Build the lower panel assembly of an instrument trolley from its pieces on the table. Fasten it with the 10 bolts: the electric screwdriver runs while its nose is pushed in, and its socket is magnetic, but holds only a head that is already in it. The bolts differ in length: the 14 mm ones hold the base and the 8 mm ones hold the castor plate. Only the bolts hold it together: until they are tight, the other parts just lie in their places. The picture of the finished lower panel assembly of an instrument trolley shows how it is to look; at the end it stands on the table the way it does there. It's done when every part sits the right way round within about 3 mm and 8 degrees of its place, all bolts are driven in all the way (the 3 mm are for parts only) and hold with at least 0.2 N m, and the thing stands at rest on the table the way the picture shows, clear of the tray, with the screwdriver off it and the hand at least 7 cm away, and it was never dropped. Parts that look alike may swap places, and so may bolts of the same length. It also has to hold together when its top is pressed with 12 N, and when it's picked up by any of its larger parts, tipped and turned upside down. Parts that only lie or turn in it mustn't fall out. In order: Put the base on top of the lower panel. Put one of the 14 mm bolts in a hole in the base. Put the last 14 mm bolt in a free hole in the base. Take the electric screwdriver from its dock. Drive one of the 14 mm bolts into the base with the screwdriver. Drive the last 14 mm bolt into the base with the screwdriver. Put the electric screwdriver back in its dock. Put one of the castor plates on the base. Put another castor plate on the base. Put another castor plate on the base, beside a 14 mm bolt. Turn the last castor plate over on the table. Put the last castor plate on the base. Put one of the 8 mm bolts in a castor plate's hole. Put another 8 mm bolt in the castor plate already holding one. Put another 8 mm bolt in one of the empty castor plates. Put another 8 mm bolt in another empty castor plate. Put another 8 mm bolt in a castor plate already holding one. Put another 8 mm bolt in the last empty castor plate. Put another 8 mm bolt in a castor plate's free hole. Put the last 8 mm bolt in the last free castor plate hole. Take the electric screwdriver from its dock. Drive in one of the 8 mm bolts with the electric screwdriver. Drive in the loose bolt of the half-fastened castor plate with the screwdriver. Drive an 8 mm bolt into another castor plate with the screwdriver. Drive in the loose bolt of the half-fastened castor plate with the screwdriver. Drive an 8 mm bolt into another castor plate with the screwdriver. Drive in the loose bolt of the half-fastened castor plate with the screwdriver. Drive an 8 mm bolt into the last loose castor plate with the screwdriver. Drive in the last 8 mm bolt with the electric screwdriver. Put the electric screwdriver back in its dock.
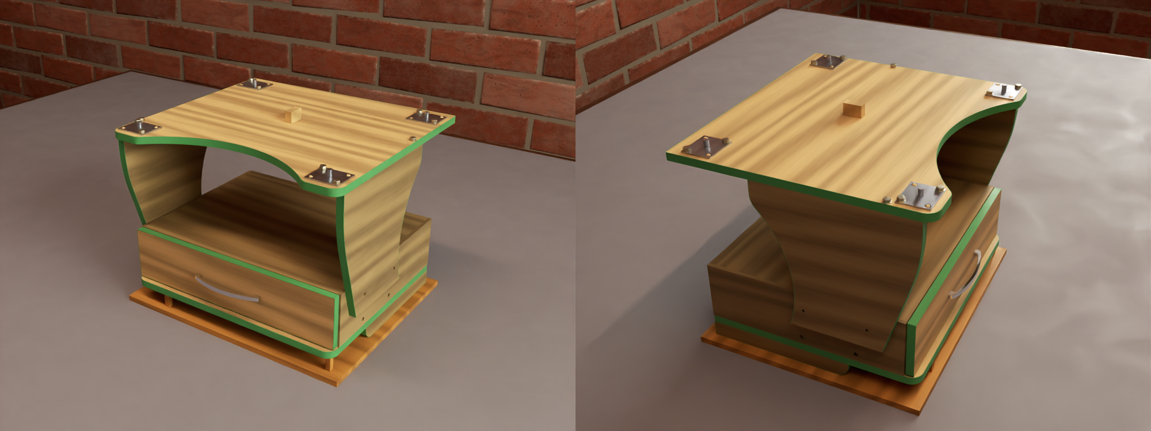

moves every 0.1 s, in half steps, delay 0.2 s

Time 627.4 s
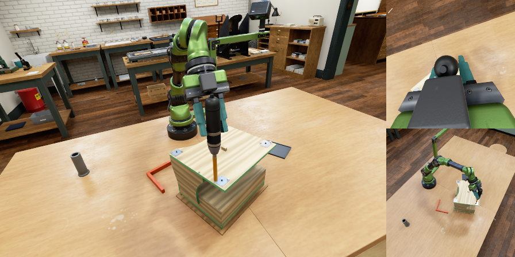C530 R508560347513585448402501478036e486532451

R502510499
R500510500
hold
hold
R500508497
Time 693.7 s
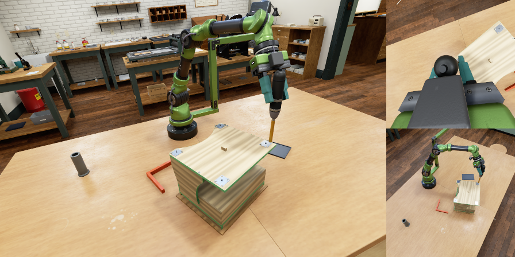C530 R556560386512585448402501478036e498523473

R500512497
hold
hold
hold
hold
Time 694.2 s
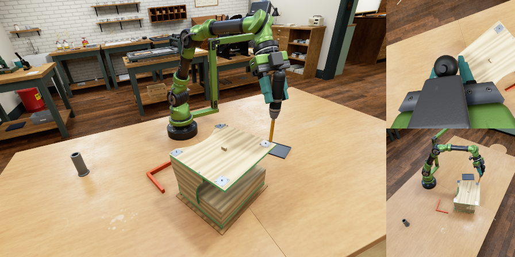C530 R556560386512585448402501478036e498523474

R500510497
hold
hold
hold
R502512499
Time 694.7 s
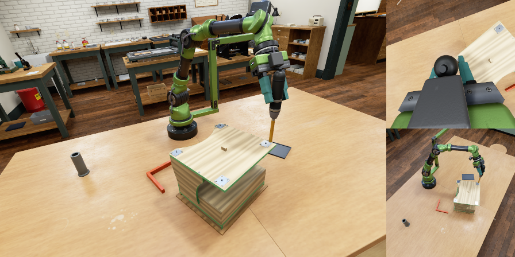C530 R556560386513585448402501478036e498523474

hold
hold
R500510497
hold
hold
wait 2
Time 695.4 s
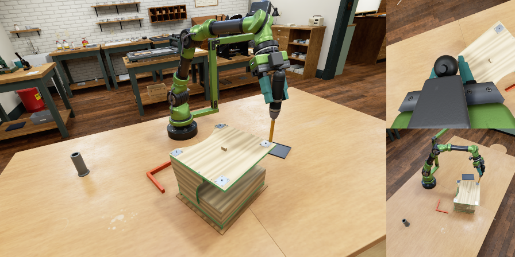C530 R556560386513585448402501478036e498523474

R500512497
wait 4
R502510499
hold
hold
R500512497
hold
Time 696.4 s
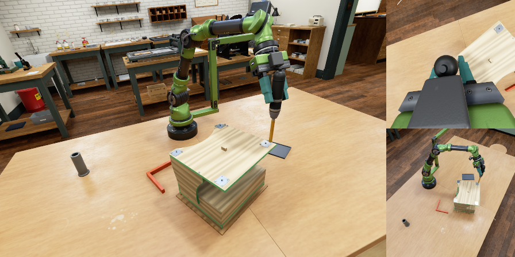C530 R556560386513585448402501478036e498523474

hold
hold
hold
hold
hold
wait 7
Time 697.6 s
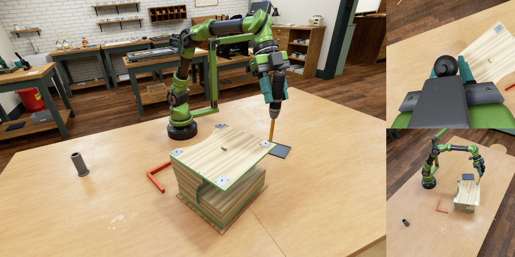C530 R556560386513585448402501478036e498523474

hold
hold
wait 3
R502510499
R502508499
R502502499
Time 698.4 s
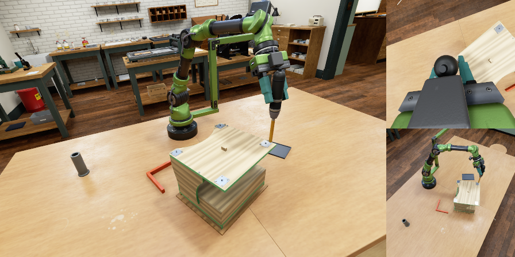C530 R556560386513585448402501478036e498523474

R502494499
R504488502
R509482509
R513478511
R513484511501500502500
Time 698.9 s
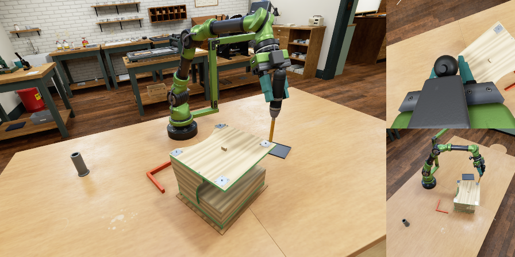C530 R557559386512585448402501478036e499523473

R509492506
R506496501
hold
hold
hold
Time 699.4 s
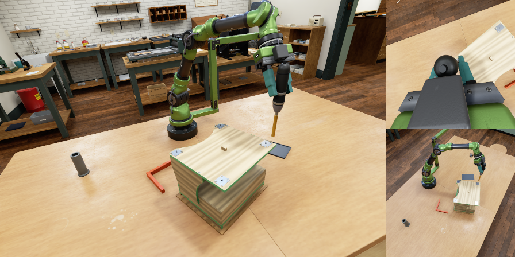C530 R559556388512585449402500478036e501524473

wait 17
R497500500
R495500496
R493500493499500498500
R493502493
R491502494
R491502494499500498500
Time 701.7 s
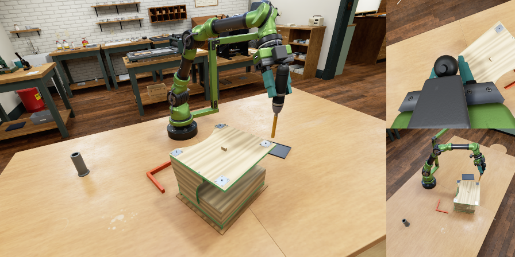C530 R558557387512585449402501478036e500524473

R494504495
R498506497
R498508501
R498506501
R499502498
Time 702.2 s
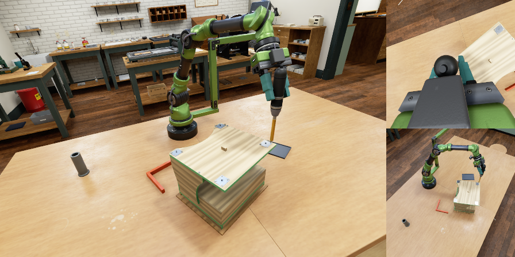C530 R557559386513585448402501478036e499523473

hold
R498500497
hold
R500500497
hold
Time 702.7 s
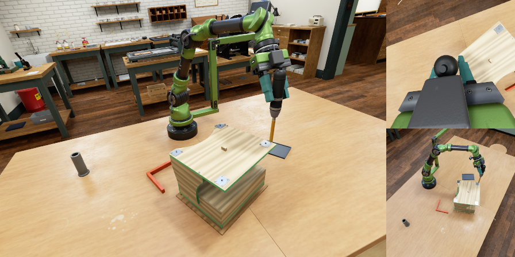C530 R556559385513585448402502478036e498523473

R503500500
hold
R502498503
hold
R500498503
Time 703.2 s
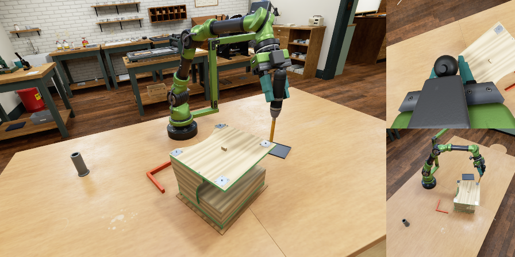C530 R557559386513585448402501478036e499523473

R496498501
hold
R497500500
R496500498
R498500497
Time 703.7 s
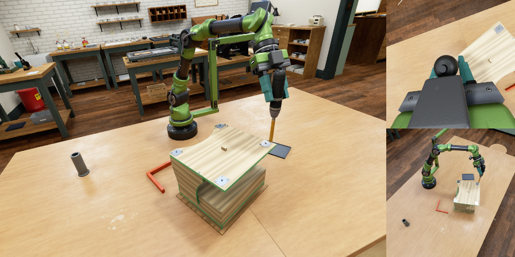C530 R556559386513585448402502478036e498523473

R500498497498500501500
R503500498
hold
R503498500
R501498502
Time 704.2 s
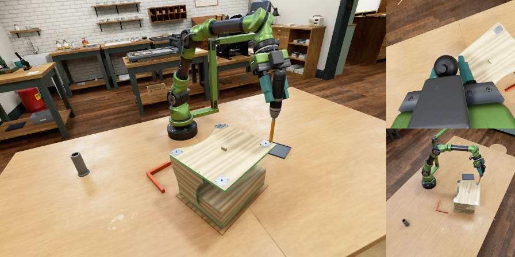C530 R556559385513585448402501478036e498523473

hold
R498500501
R500502500
R500502500
R500502500
